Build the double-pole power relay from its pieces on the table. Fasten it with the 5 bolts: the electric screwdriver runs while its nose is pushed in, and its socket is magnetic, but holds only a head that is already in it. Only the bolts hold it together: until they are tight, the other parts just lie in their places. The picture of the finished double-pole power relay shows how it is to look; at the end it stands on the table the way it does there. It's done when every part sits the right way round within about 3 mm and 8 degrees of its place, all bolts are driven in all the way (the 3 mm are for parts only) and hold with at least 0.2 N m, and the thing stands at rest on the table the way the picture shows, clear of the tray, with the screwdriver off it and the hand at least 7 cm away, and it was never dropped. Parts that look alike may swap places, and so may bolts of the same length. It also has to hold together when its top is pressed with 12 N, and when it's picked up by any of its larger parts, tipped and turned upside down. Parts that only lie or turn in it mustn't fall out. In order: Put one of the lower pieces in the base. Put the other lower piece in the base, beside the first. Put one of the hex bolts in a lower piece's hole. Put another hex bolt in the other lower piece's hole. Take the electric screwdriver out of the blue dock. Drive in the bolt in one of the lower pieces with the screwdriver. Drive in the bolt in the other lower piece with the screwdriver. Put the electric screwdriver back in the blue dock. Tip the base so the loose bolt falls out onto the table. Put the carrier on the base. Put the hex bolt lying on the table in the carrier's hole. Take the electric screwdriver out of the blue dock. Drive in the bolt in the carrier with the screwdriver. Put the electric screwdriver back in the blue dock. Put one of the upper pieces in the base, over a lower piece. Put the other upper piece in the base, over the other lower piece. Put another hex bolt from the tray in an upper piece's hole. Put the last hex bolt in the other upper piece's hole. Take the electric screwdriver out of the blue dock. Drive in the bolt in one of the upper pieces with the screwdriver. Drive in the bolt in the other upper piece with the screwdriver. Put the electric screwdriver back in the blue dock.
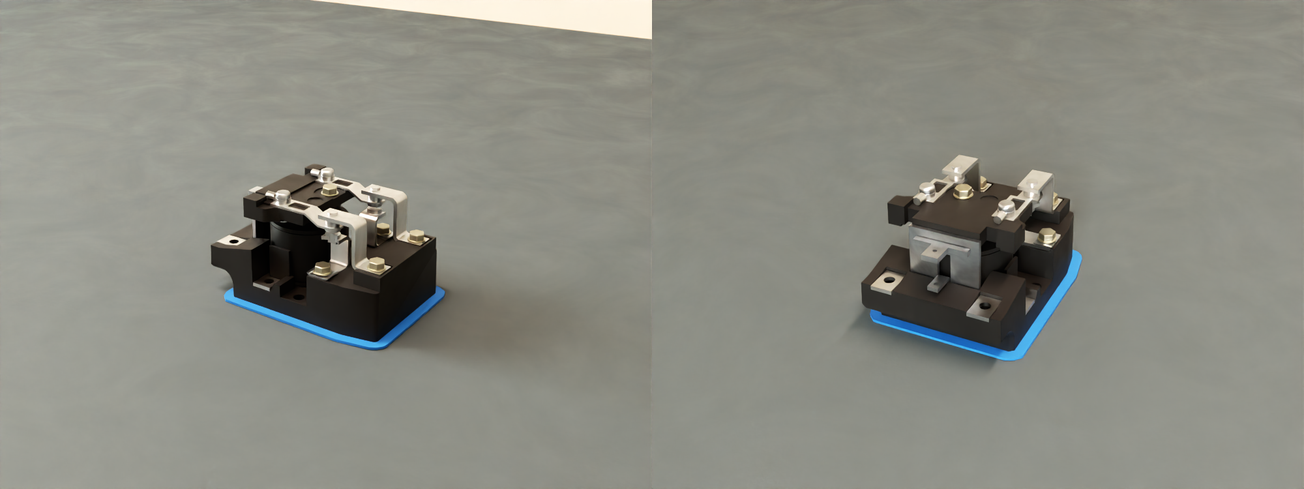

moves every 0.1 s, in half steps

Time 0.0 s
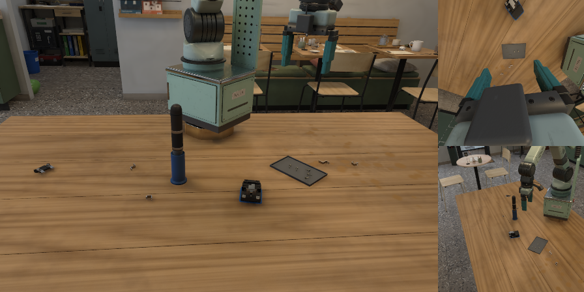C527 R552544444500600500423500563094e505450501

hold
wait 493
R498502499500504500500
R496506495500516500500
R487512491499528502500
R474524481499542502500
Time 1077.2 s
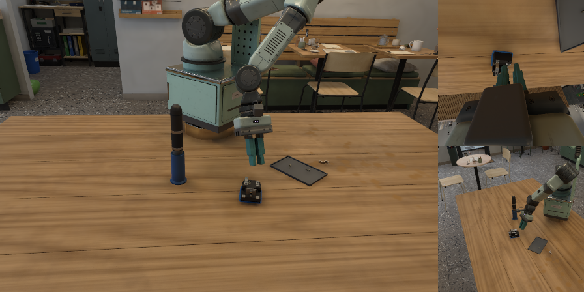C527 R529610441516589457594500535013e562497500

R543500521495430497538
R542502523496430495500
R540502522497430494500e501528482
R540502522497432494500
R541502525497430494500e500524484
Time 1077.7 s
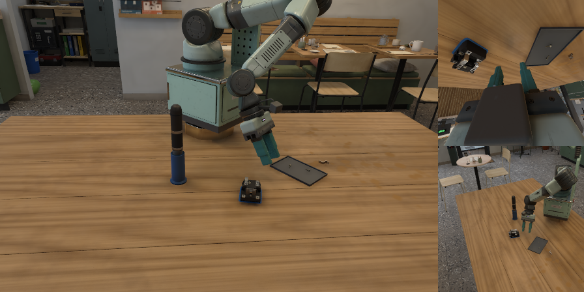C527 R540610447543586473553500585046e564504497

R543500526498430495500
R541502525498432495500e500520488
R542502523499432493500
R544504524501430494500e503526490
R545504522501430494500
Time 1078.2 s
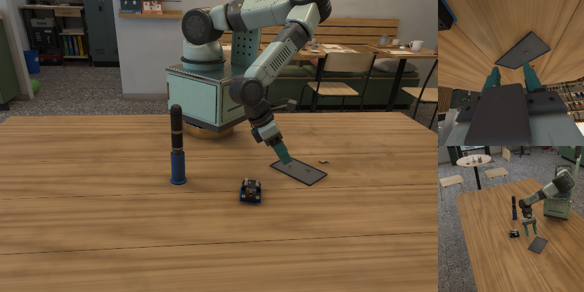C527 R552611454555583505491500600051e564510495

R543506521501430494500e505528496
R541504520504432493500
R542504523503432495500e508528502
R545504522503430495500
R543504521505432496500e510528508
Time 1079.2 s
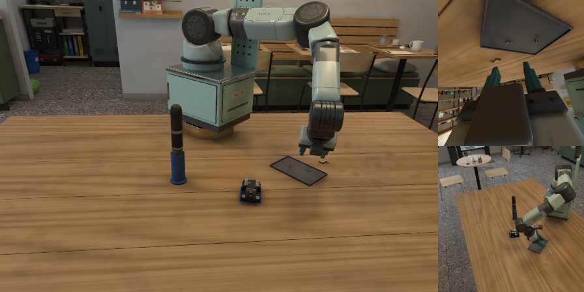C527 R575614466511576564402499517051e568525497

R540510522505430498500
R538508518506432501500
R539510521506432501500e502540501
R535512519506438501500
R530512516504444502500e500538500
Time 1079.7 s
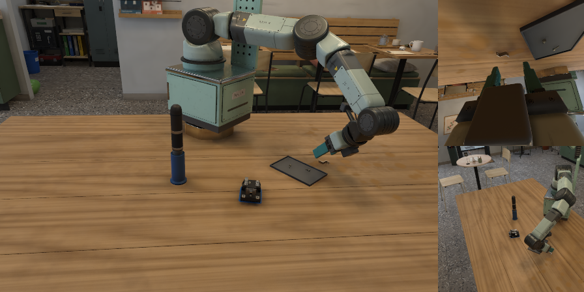C527 R584616472472572563408500460051e569535498

R524518515504456502500
R516520509502476501500
R509520505500488500500
R505510503
R503504499
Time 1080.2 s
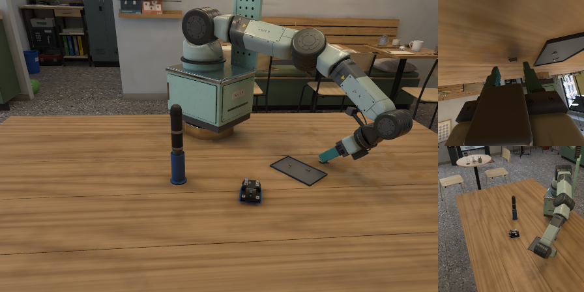C527 R589621474454571554423499436051e568542498

hold
hold
hold
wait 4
R500502500
hold
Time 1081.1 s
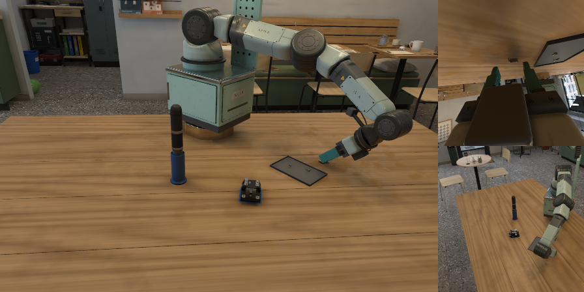C527 R589621474455571554423499436051e568543498

hold
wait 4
Re498492492
Re493484484
Re492484482
R500498500e490486481
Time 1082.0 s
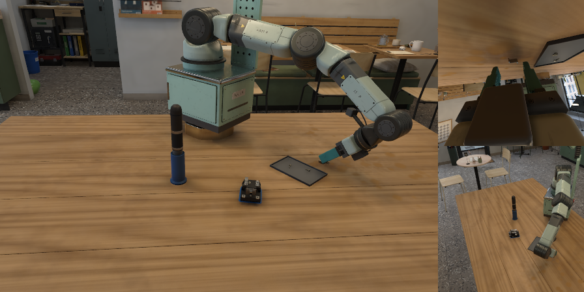C527 R589621474454571554423499436051e566541495

Re488486480
Re487488477
Re487490479
Re487492482
hold
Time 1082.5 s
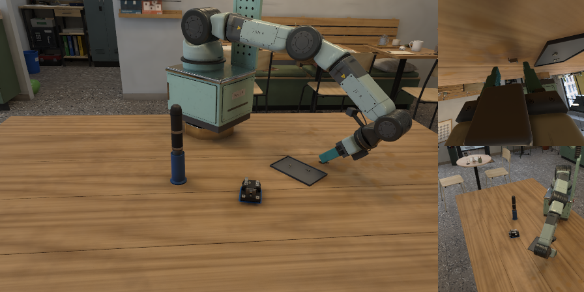C527 R589621474454571554423499436051e563538489

hold
hold
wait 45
R500502500500500500460
R502504501501500498460
R503506499503500499463
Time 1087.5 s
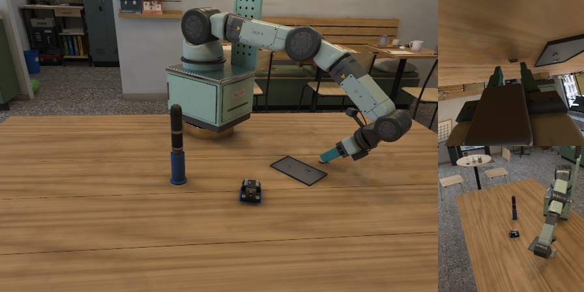C527 R589621474455571554423500436033e563538489

R503508499
R500508500
R499508502
R500508500
R500506500
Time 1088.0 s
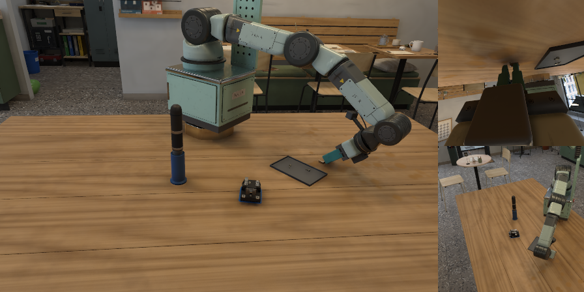C527 R589623474455570555423500436010e562541488

hold
R500502500
R500502500
hold
R500502500
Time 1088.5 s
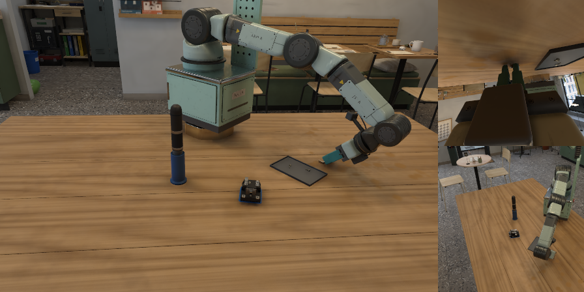C527 R589624474455570555423500436010e562542488

R500504500
hold
R500500500
hold
hold
hold
hold
hold
hold
hold
R500502500
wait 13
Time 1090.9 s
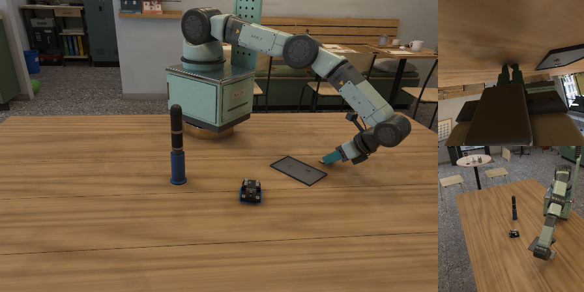C527 R589624474455570555423500436010e562543488

R499502502500500500496
hold
R500502500500500500497
hold
hold
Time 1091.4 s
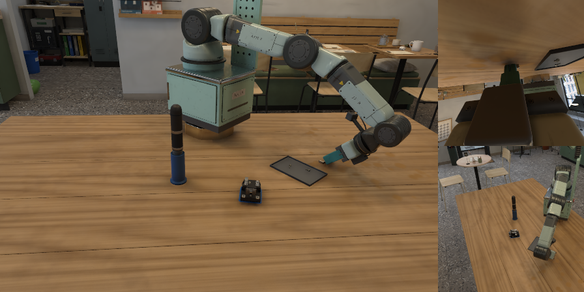C527 R589624474454570555423500436001e562543488

hold
R500502500500500500497
hold
hold
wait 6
R496490498497500496500
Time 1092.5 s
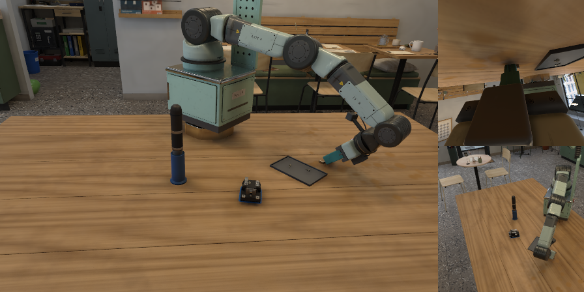C527 R589624474455570555423500436001e562543488

R494474494494500494500
R486470488486498488500
R475476479475496479500
R466478470467496473500
R460482464459494466500
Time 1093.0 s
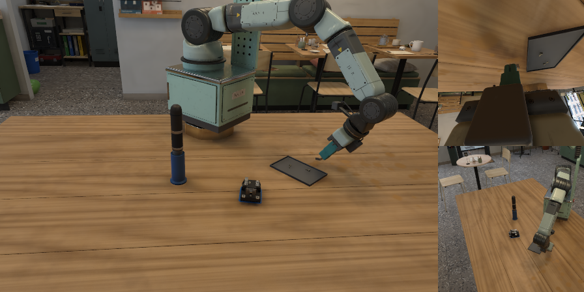C527 R584618470465584541425501434001e564515492

R451486460455492462500
R447490455454492459500
R446496452454494459500
R445498451453494456500
R445498454455492457500
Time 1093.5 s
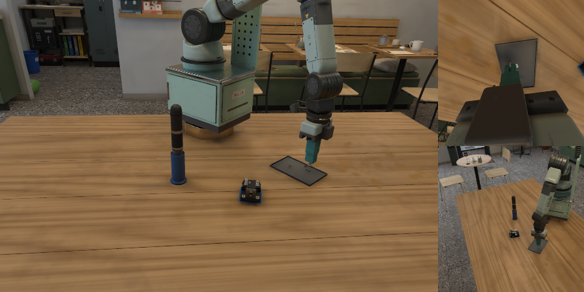C527 R571616458501600501429501429001e550486491

R451500457461492463500
R456502460464494466500
R459502462465494465500e363522397
R456502460461494458500
R459506462463494455500e362570410
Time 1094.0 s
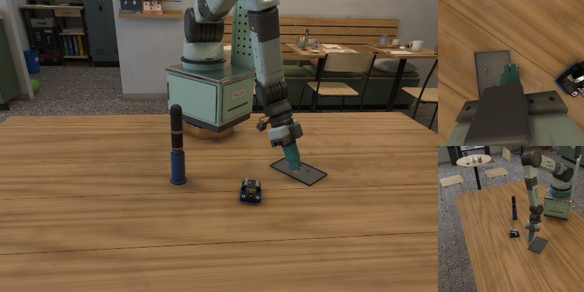C527 R558617447535588468434499425001e515487464

R466512470469494460500
R477520480479496472500
R484526487488498484500
R491522491495498493500
R496512495
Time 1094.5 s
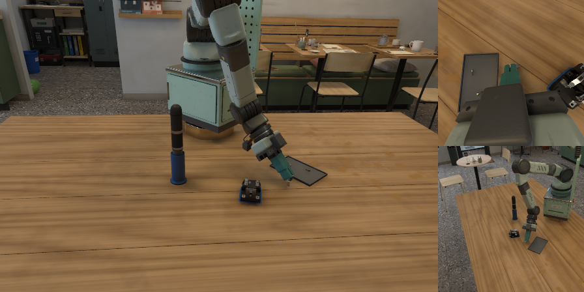C527 R552621441555571456437501422001e497503453

hold
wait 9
R500502500
R500504500
R500504500
R500504500
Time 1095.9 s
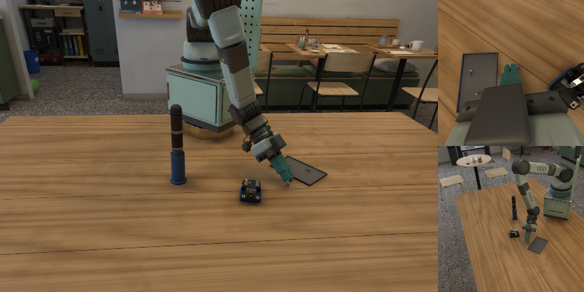C527 R552622441555571456437501422001e497504452

hold
R500502500
R500500500
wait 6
R500500500500500500514
R500500500500500500507
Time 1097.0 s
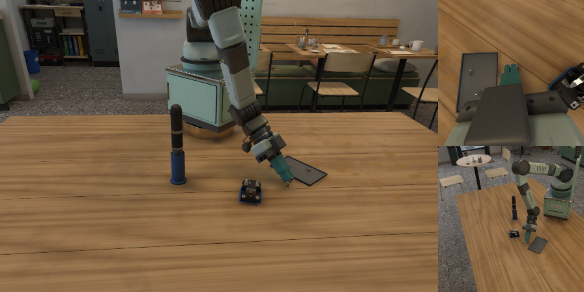C527 R552623441555571456437501422005e497504452

hold
hold
R500500500500500500509
hold
hold
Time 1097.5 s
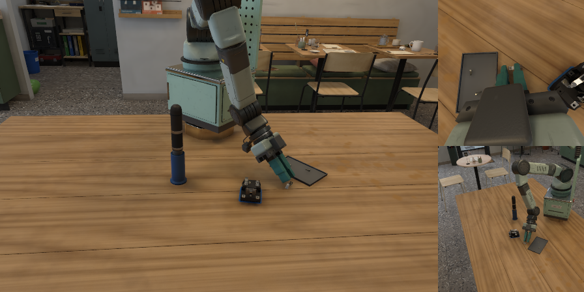C527 R552623441555571456437501422015e497504452

hold
R500500500500500500509
hold
R500500500500500500510
hold
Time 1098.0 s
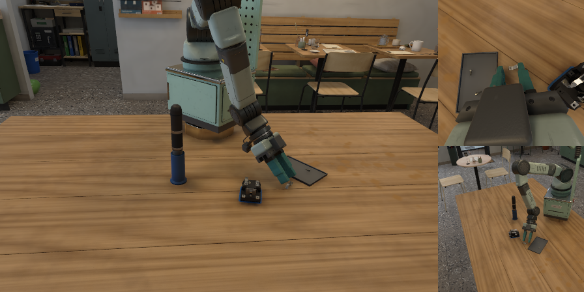C527 R552623441555571456437501422034e497504452

hold
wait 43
R500498500
R499494502498502499500
R499486502
R499480502499498502500
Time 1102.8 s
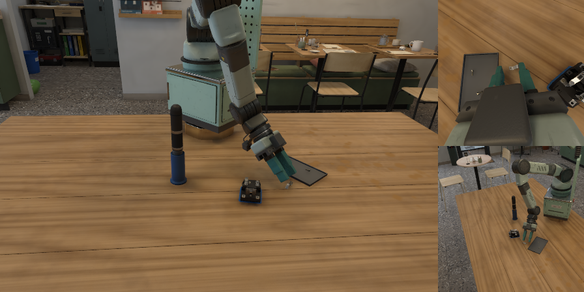C527 R552621442555571455436500423034e497503453

R500478500503486504500
R500482500504474505500
R499488497505458507500
R500494500508446511492
R502498501506438515500
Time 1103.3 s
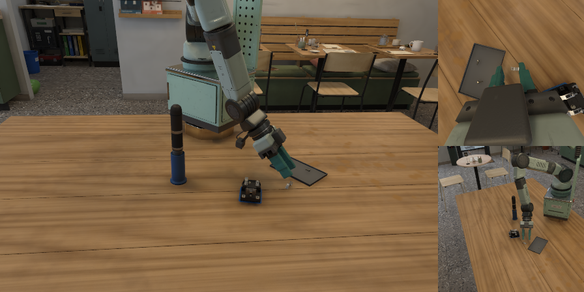C527 R552617442561576479467500406032e488496455

R502502501505434516500
R501504498502434517500
R499502493500436516500e372612491
R499500490498434517500
R502500496497434514500
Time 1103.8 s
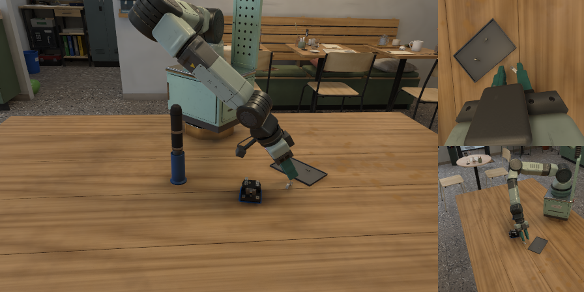C527 R553617441552585511522500402026e462516452

R503504499494434515503
R502508501494436515500
R502508501493440512500
R502508501492450510495
R502514501493462508500
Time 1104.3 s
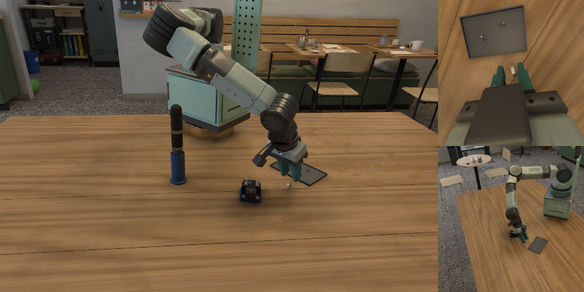C527 R553619440528591530573500432029e470525449

R502518501495476504500
R500514500498488504505
R500506500
R500502500500500500500
hold
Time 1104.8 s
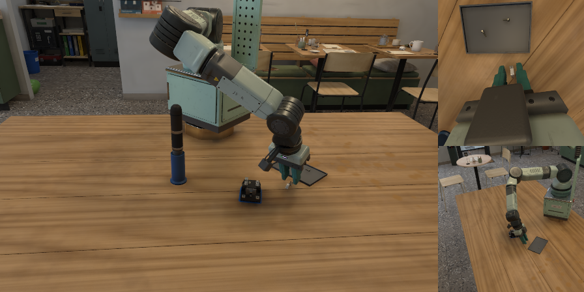C527 R553621440524592531578500438024e474527449

hold
R500502500
hold
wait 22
R500500500500500500494
R500504500
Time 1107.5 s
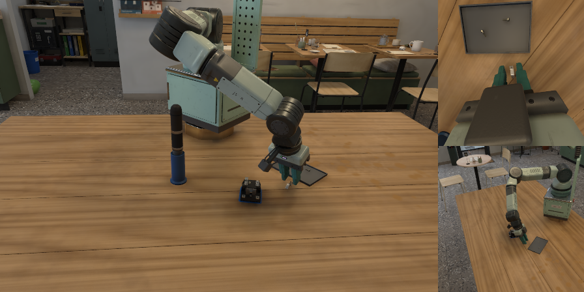C527 R553622440524592531578500438024e474527449

R500506500
R500508500
R500508500
R500508500
R500506500
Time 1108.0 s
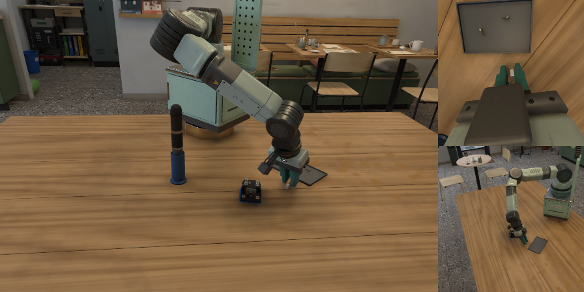C527 R553624440524592531578500438018e474528448

R500504500
Re497508501
R500502500
hold
R501504498
